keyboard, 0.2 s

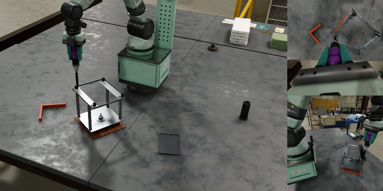R -294 679 1415, 0 100 0, 98 0 -19, 33. Camera 1026, 2 53 85, 100 -4 0

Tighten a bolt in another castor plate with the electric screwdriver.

> f2 x33
